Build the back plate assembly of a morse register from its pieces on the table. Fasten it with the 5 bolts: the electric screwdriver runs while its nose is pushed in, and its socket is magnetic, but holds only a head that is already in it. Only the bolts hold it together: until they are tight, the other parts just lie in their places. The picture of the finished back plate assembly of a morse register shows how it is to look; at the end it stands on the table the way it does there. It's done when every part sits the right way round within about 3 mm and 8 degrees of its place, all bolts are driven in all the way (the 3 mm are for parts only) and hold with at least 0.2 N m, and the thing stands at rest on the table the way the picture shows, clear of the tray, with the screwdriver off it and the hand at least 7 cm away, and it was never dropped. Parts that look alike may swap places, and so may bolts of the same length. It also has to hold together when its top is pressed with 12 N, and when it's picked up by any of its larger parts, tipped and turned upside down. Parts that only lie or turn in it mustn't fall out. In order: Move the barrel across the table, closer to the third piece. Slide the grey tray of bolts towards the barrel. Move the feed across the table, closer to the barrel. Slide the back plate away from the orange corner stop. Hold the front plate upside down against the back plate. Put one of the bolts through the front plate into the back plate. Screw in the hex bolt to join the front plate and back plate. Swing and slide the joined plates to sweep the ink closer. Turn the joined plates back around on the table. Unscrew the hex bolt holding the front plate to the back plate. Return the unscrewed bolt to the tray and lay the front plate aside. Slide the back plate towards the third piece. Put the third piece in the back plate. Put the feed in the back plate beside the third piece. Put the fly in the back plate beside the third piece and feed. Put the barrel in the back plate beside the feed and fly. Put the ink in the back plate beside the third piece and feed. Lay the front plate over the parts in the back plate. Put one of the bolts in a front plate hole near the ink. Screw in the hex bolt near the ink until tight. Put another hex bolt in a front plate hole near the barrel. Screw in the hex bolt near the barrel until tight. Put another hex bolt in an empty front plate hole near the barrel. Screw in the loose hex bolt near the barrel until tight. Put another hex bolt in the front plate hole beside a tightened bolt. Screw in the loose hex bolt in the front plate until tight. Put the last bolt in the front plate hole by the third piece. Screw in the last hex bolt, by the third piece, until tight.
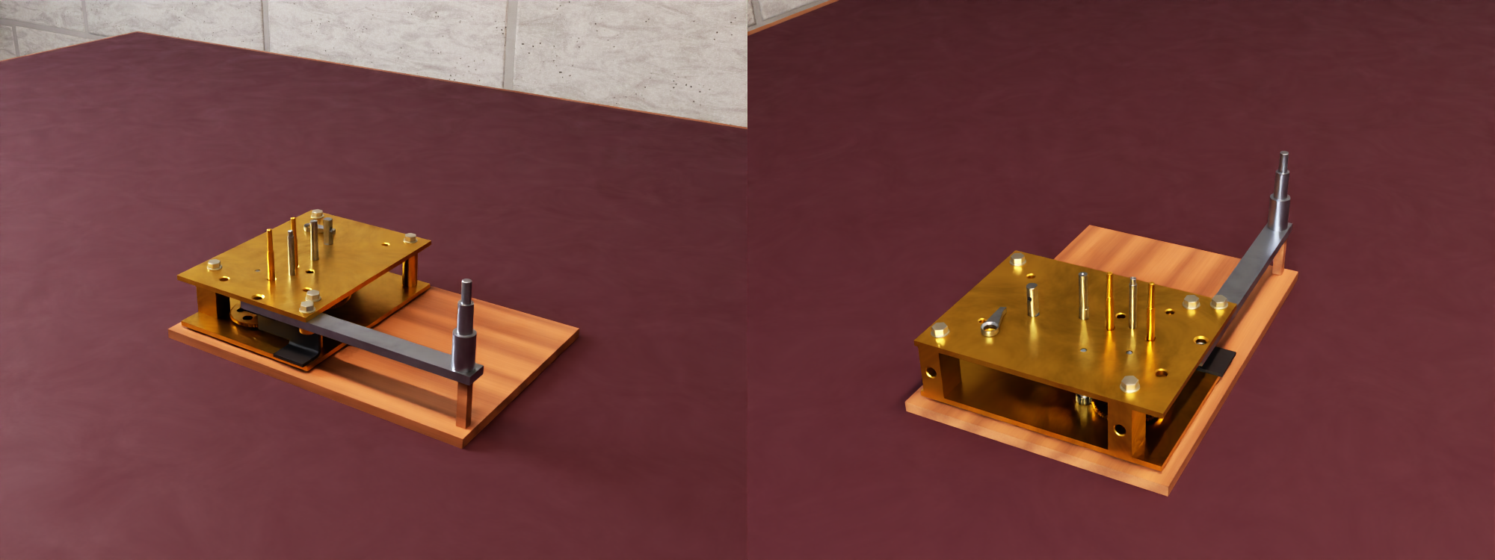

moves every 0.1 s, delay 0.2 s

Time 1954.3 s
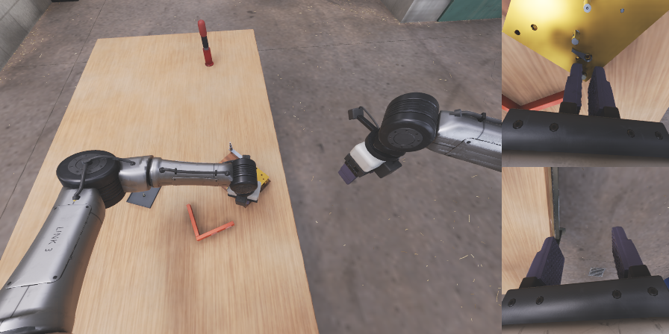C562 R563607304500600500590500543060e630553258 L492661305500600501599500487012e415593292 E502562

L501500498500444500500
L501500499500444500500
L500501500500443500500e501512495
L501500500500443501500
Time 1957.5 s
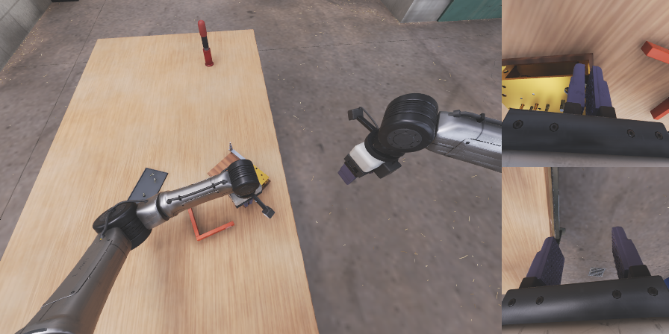C562 R563607304500600500590500543060e630554258 L494662303501600496411500454006e417624275 E502562

L494500502500559500500
L495501503500559500500e494479512
L495501504500559500500
L496501505500559500500
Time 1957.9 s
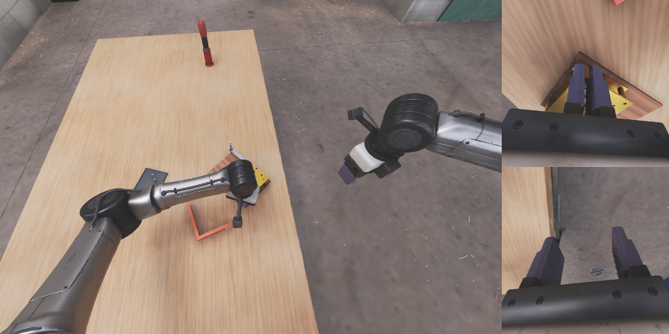C562 R563607304500600500590500543060e630554258 L491662302498600497408500539006e413616280 E502562

L497501506500558500500
L499500506501558500500
L500500506501559500500
L501500506500559500500e502481510
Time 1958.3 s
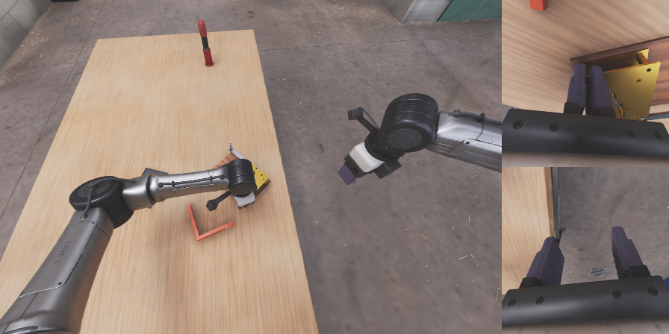C562 R563607304500600500590500543060e630554258 L490662304497600499471500596006e412608285 E502562

L502500506500557500506
L502500505500539500500
L501500503501516500500
hold
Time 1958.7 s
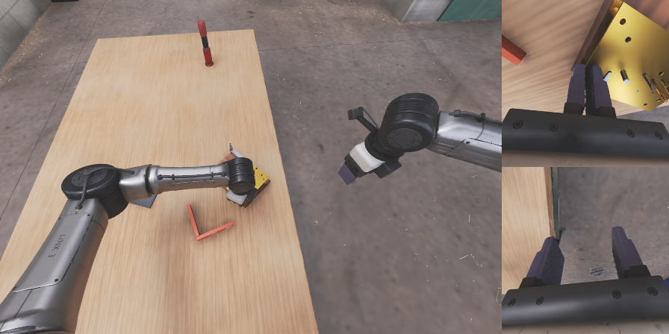C562 R563607304500600500590500543060e630553258 L489662306497600502554500584006e413600288 E502562

hold
L500500500500500500500
hold
hold
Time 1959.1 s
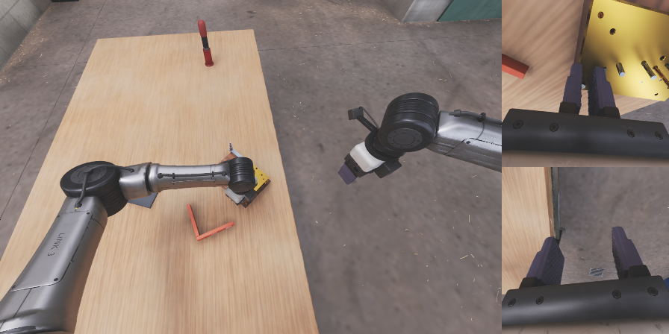C562 R563607304500600500590500543060e630553258 L490662307498600503565500576012e413599289 E502562

hold
hold
hold
hold
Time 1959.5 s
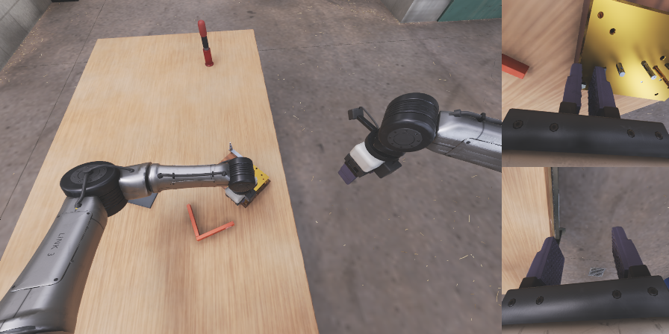C562 R563607304500600500590500543060e630553258 L490662307498600503565500576012e413599289 E502562

hold
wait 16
L500500499500486500500
L498500497500465500500
L498499495500451500500
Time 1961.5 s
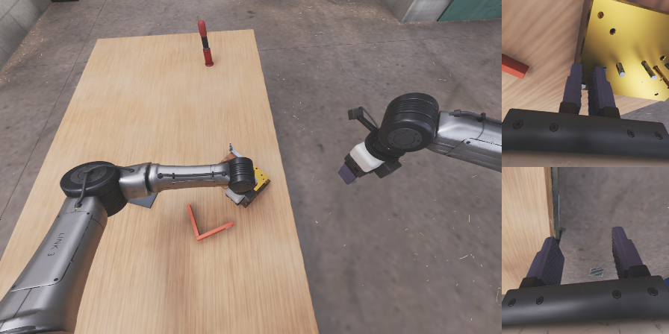C562 R563607304500600500590500543060e630553258 L490662307497600503564500577012e413599289 E502562

L498500494500447500500
L500500495500446500500e499513493
L501500495500446500500
L502500495500447500500
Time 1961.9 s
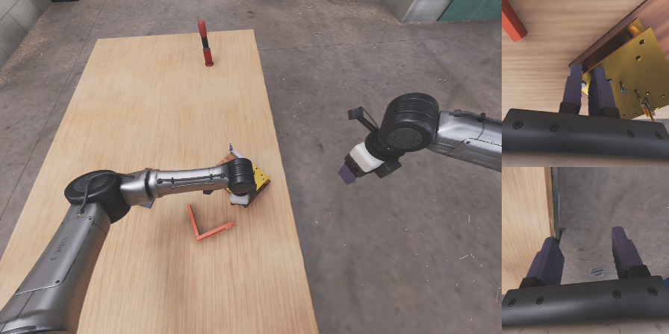C562 R563607304500600500590500543060e630553258 L489662305496600501498499600012e412605286 E502562

L503500495500447500500
L504499496500446500500
L504499497500446500500e503515492
L504500498500447500500
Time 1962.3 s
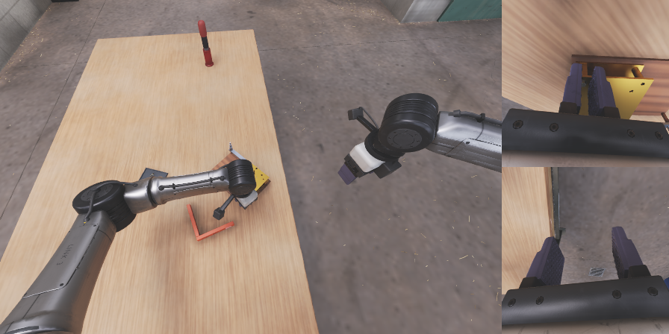C562 R563607304500600500590500543060e630553258 L491662303497600498427499569012e413611283 E502562

L505501499500447500500
L505501500500446500500
L505501500500446500500
L505501501500447500500e507516489
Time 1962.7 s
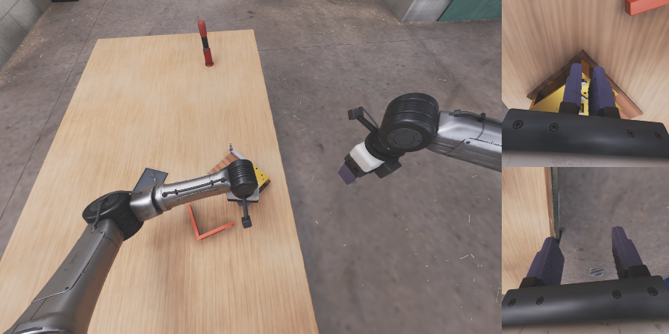C562 R563607304500600500590500543060e630553258 L493662303500600496400499496012e415618279 E502562

L505501502500447500500
L504500504500447500500
L502500504500447500497
L501501503501460500497
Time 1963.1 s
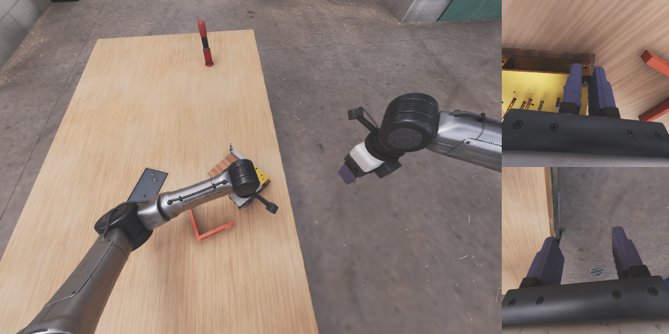C562 R563607304500600500590500543060e630553258 L495662304502600497433499426012e418626274 E502562

L500501501501481500505
hold
hold
L500500500499500500505
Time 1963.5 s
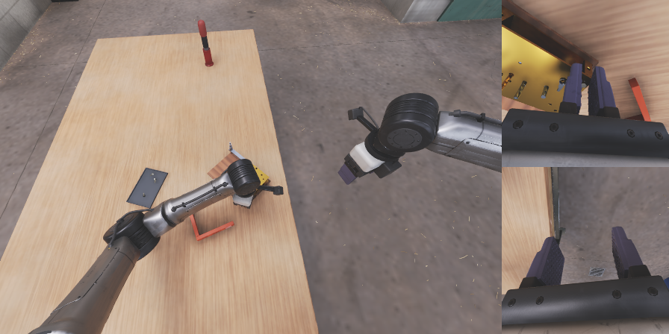C562 R563607304500600500590500543060e630553258 L495662305503600499473500404010e421632269 E502562

Le499497503
hold
L500500500500501500500
L500500499500514500500
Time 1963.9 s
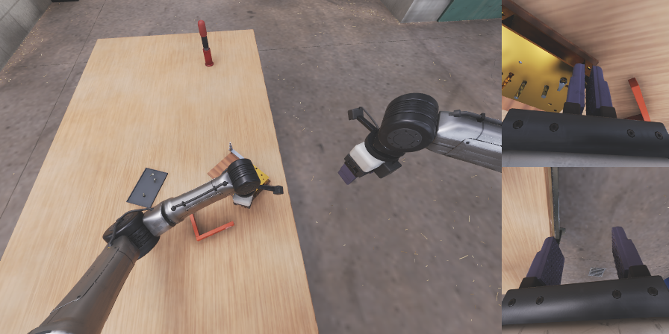C562 R563607304500600500590500543060e630553258 L495662305503600498473499404007e421631269 E502562

L499500498500535500500
L497500497500549500500
L496500497500553500500
L495500497500553500505e489481513
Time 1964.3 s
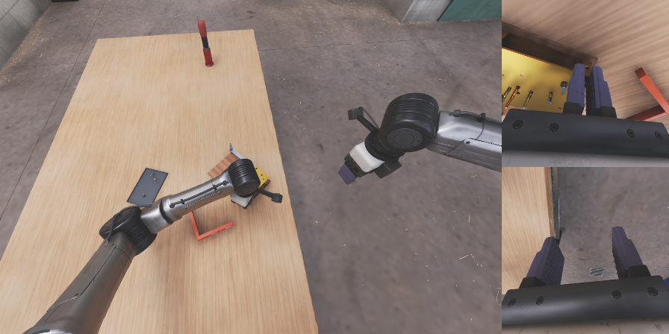C562 R563607304500600500590500543060e630553258 L495662304503600497443499418006e420629271 E502562

L495500498500553500500
L495500499500553500500
L495499500500553500500
L495499501500554500500
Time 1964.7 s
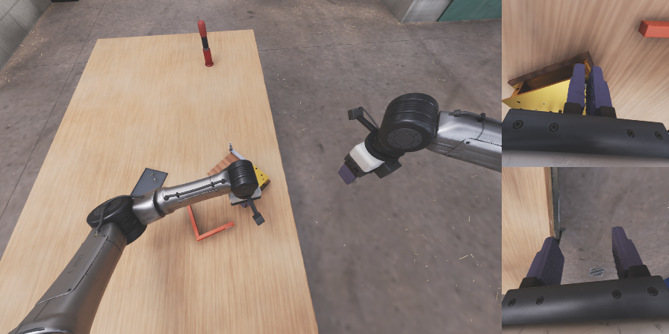C562 R563607304500600500590500543060e630553258 L493662303500600496401500483006e415621277 E502562

L495499502500553500500e494480511
L495499503500553500500
L496499503500553500500
L496499504500553501500
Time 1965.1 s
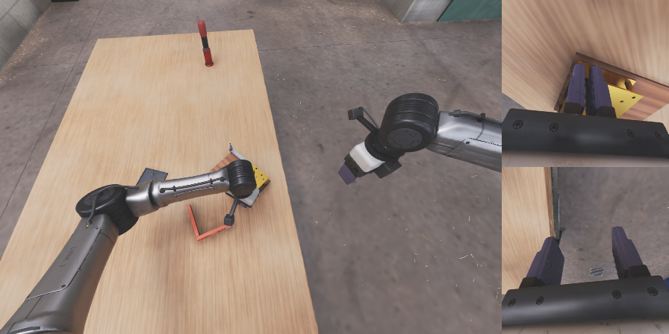C562 R563607304500600500590500543060e630554258 L491662303498600497419500558006e413614281 E502562

L497499505501553501500
L498499505500554500500
L499499505500554500500
L500499505500553500500e502482509
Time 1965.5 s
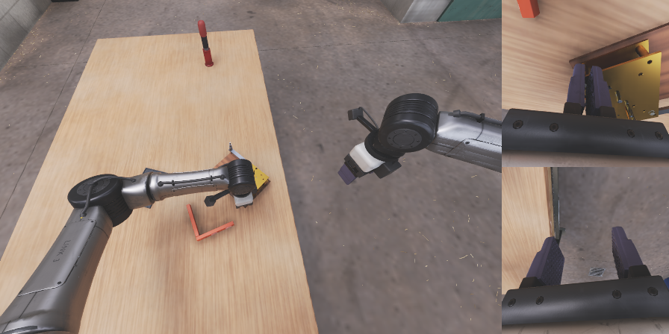C562 R563607304500600500590500543060e630554258 L489662304496600500484499599006e412607285 E502562

L501499505500553500514
L501499504500539500506
L500499502501518500500
hold
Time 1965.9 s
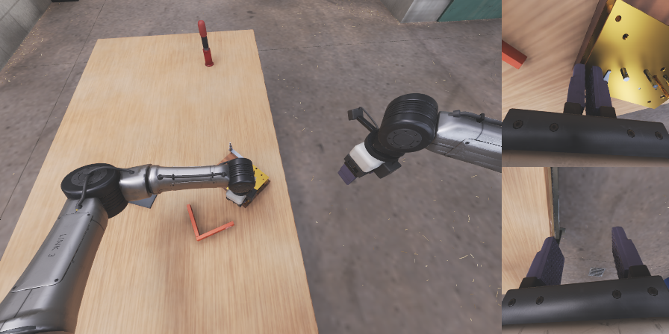C562 R563607304500600500590500543060e630554258 L489662306498600502558500582006e413601288 E502562

L500500500500500500496
L501500500500500500496
hold
hold
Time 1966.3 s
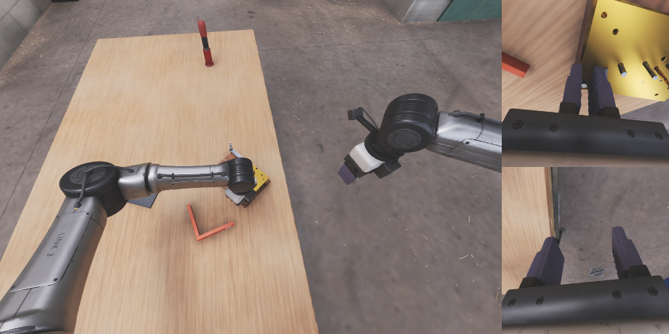C562 R563607304500600500590500543060e630554258 L489662307498600503564500577012e413599289 E502562

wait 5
L500500500500500500503
hold
hold
hold
L500500500500500500495
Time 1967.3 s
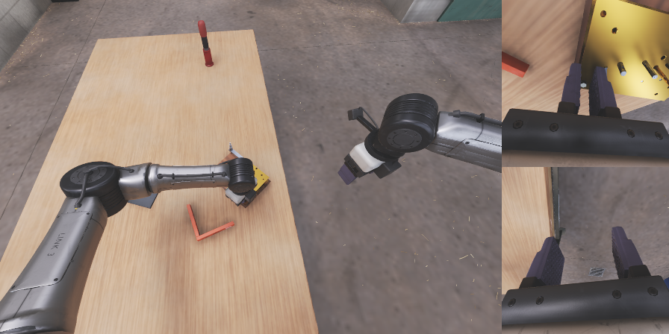C562 R563607304500600500590500543060e630554258 L490662307498600503564499577014e413599289 E502562

hold
hold
L500500500500500500505
hold
hold
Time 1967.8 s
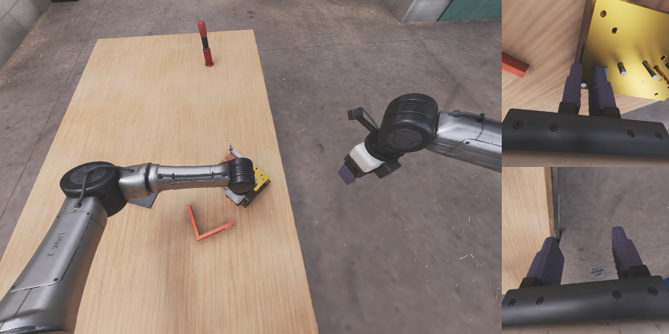C562 R563607304500600500590500543060e630554258 L490662307498600503564499577012e413599289 E502562

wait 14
L499500500500495500500
L498501498500476500500
L498501496500457500500
L499500495499448500500
L499500495499446500500e499513494
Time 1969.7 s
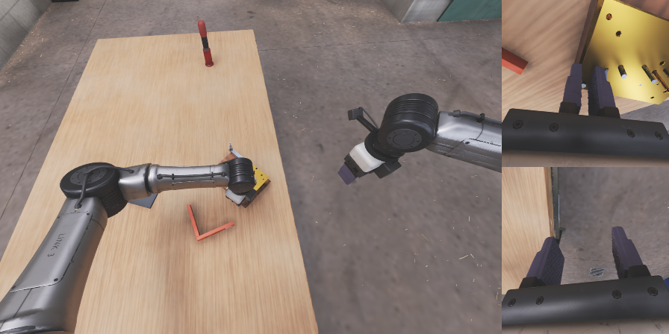C562 R563607304500600500590500543060e630554258 L489662306497600503552499585012e412601288 E502562

L500500495500446501500
L501500495500447501500
L502500495500447500500
L502500495500447500500
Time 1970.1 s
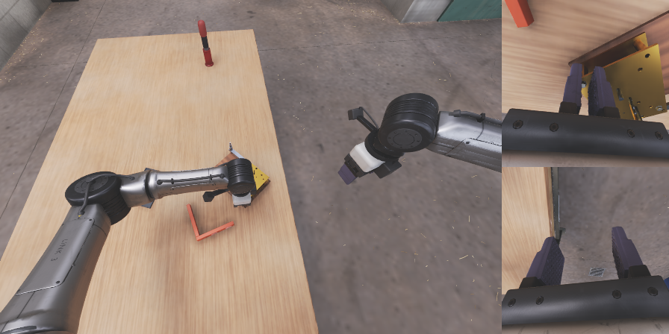C562 R563607304500600500590500543060e630553258 L489662304496600499477500597012e412606285 E502562

L503500497500447500500
L505500498500446500500e504515492
L505500499500446500500
L505500499500447500500
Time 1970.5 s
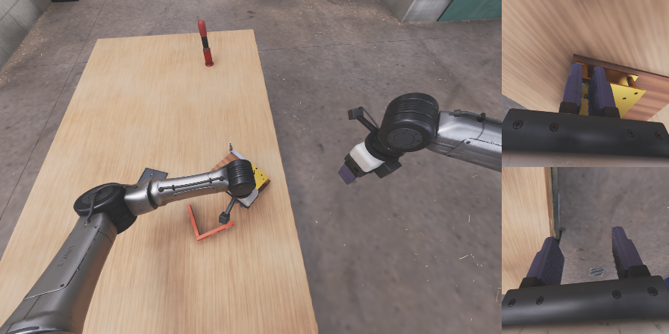C562 R563607304500600500590500543060e630553258 L491662303498600497415500552012e413614281 E502562

L505501500500447500500
L505501501500447500500
L505500502500447500500
L505500503500447500500e510515490
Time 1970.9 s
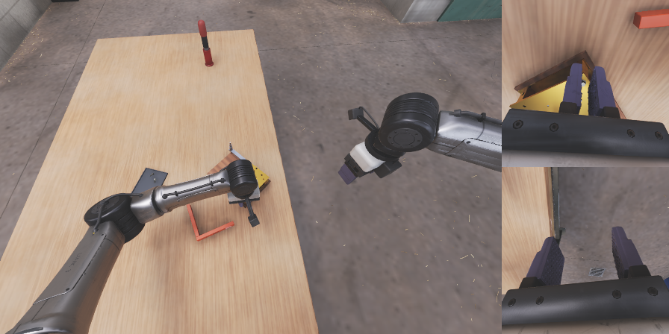C562 R563607304500600500590500543060e630553258 L493662303501600496403500476012e415621277 E502562

L504500504500447501500
L502500504501452501497
L501500502501471500505
L500500501500490500500
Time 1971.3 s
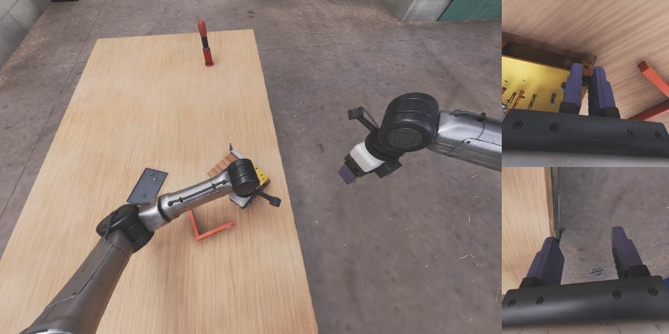C562 R563607304500600500590500543060e630553258 L495662304503600497449499414012e419628272 E502562

L500500501500498500505
hold
L500500500500500500505
L500500500500506500500
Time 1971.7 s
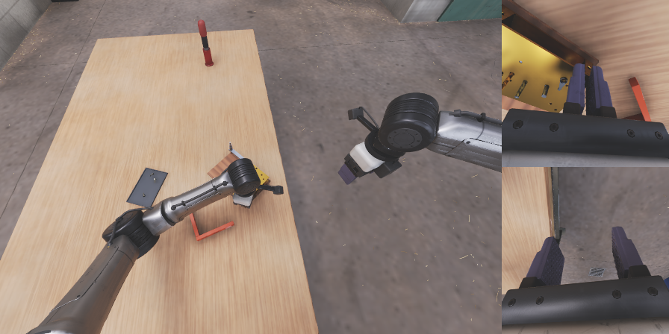C562 R563607304500600500590500543060e630553258 L495662305503600499473500404006e421631270 E502562

L499500498500525500500
L498500496500543500500e490484512
L497500496500552500500
L496500497500553500500
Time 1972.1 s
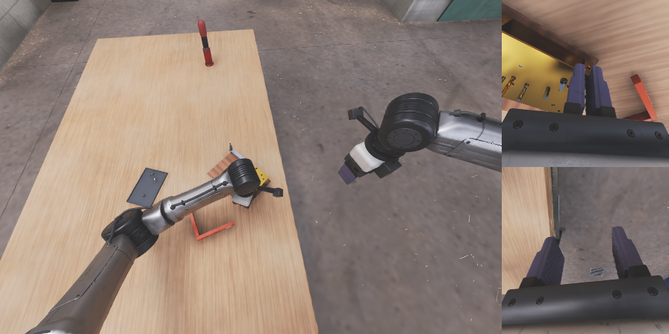C562 R563607304500600500590500543060e630553258 L495662305503600498459500409006e420630271 E502562

L496500498500553500500
L495500498499553500500
L495500499499553500500
L495500500500553500500e493480512
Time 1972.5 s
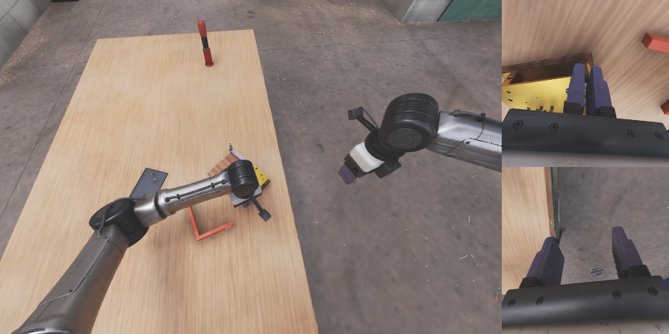C562 R563607304500600500590500543060e630553258 L493662303501600497407500464006e416622276 E502562

L494500501500554500500
L494500502500554500500
L495500503500553501500
L495500504500553501500
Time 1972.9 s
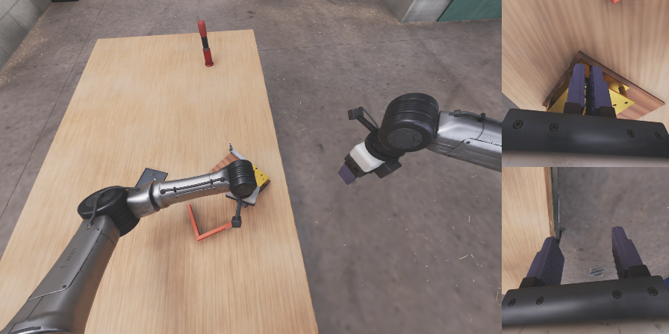C562 R563607304500600500590500543060e630553258 L491662303499600497409500541006e413614281 E502562

L496500505500553501500
L497500505500553500500
L498500505500553500500e500482509
L499500506501553501500
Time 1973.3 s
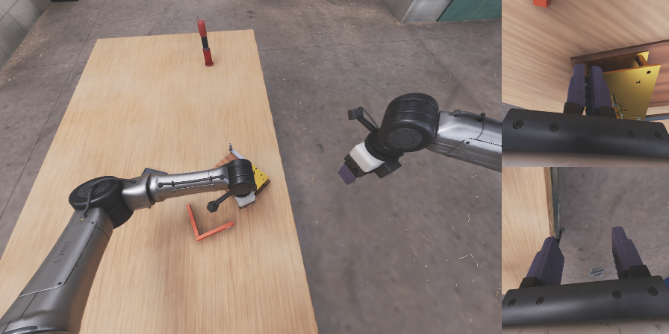C562 R563607304500600500590500543060e630553258 L490662304497600499465500594006e412608284 E502562

L500500506501553501500
L501500505500548500514
L500500503500529500506
L499500501501510500500
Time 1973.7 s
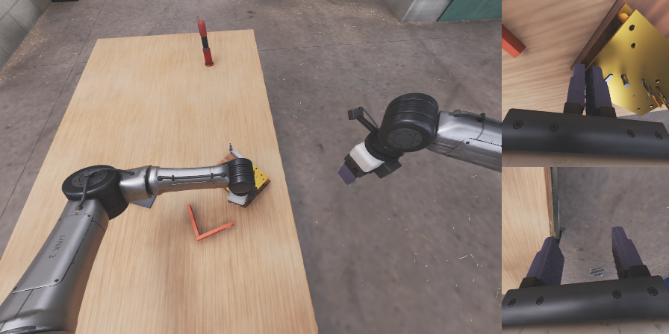C562 R563607304500600500590500543060e630553258 L489662306497600502542500591006e412601288 E502562

hold
hold
L501500502500500500496
hold
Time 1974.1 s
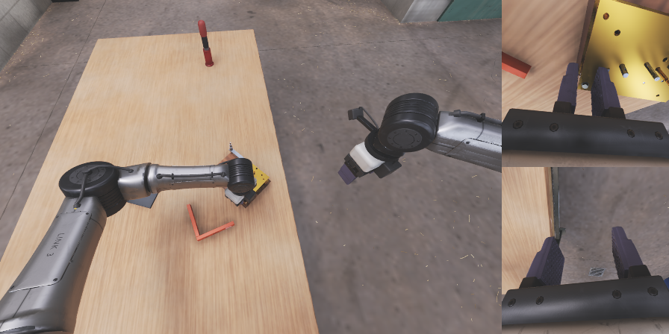C562 R563607304500600500590500543060e630553258 L489662306498600503564500577020e412599289 E502562

L501500501500499500496
hold
L500500500500500500496
L500500500
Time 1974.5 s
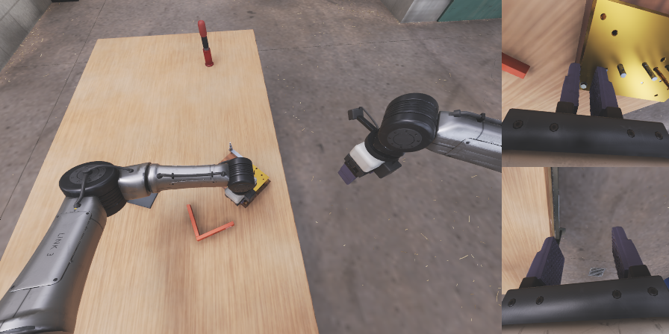C562 R563607304500600500590500543060e630553258 L489662307498600503564500577016e413599289 E502562

hold
hold
hold
hold
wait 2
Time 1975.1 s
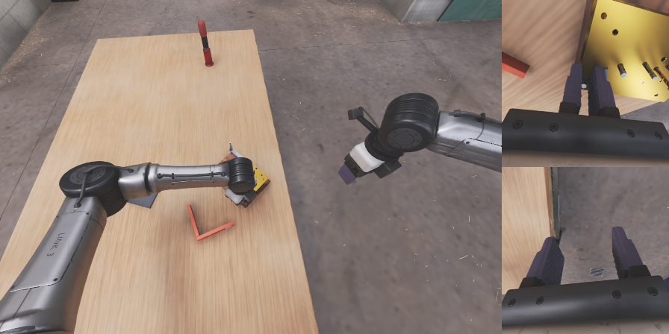C562 R563607304500600500590500543060e630553258 L489662307498600503564500577012e413599289 E502562

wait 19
L500500500500496500500
L499500498500478500500
L498500496500459500500
L499501495500449500500e499512494
L499501495500447500500
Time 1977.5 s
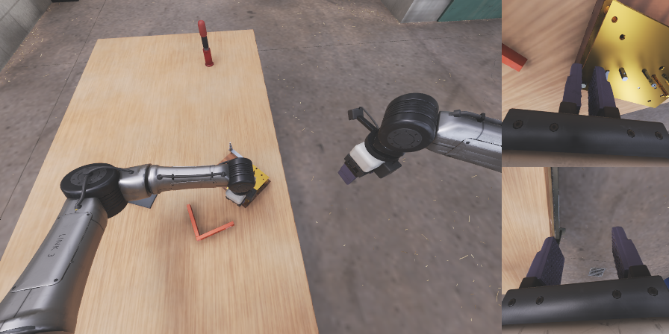C562 R563607304500600500590500543060e630553258 L489662306497600502546499589012e412600288 E502562

L501500495500446500500
L502500495500446500500
L503500495500447500500
L503500496500447500500e502515493
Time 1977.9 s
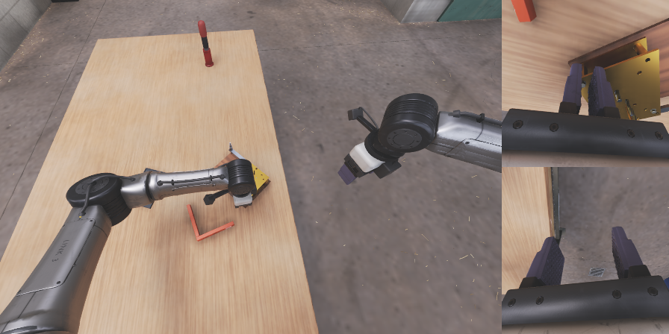C562 R563607304500600500590500543060e630554258 L489662304496600500469499595012e412607285 E502562

L503500497500447500500
L504500498500447500500
L505500498500447500500
L506500498500447500500e505516490
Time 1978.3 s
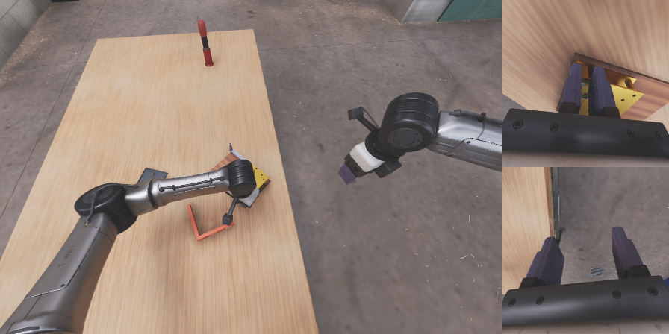C562 R563607304500600500590500543060e630553258 L491662303498600497411499545012e413613282 E502562

L505500500500446500500
L505501501500446500500
L505501502500447500500
L505500503500447500500e508515489
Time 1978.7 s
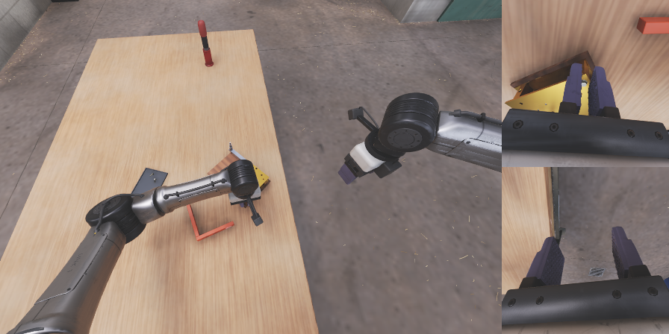C562 R563607304500600500590500543060e630553258 L493662303500600496405499468012e415621277 E502562

L503500505501447500500
L502500505501451500497
L501500502500469500497
L500500500500488500497
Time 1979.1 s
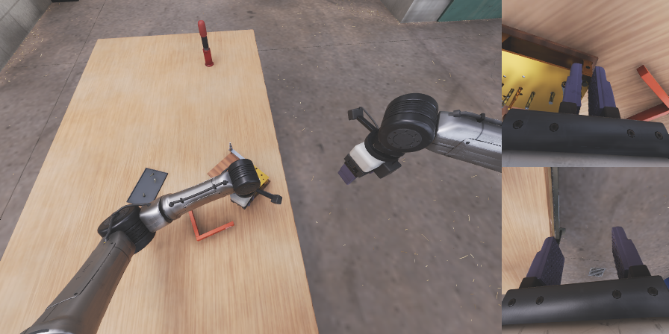C562 R563607304500600500590500543060e630554258 L495662305503600498455500411012e419628272 E502562

L500500501500498500497
hold
hold
L500500500500504500500
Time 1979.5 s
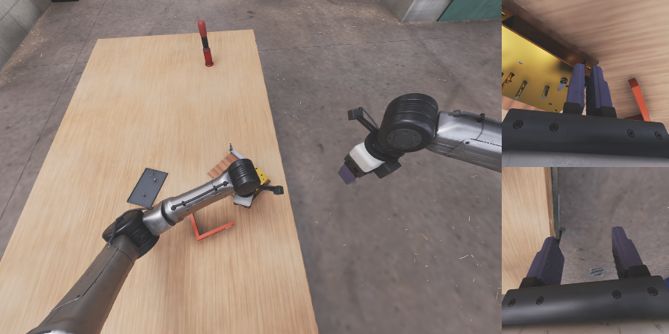C562 R563607304500600500590500543060e630554258 L495662305503600499473499404007e421631270 E502562

L499500498500522500500
L498500497500542500500e490485512
L497500496501552500500
L497500496500554500500
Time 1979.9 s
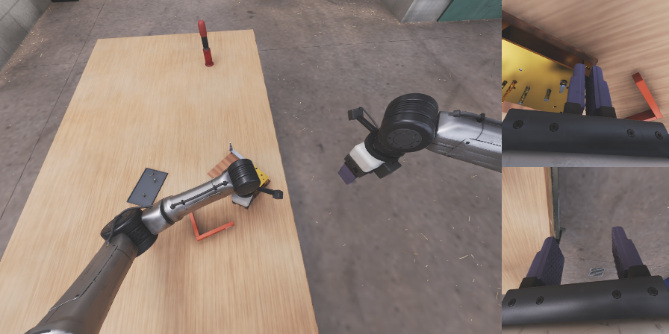C562 R563607304500600500590500543060e630554258 L495662304503600498453499412006e420630271 E502562

L496500497500553500500
L496501498500553500500
L495501499500553500500e493481512
L495500500499553500500
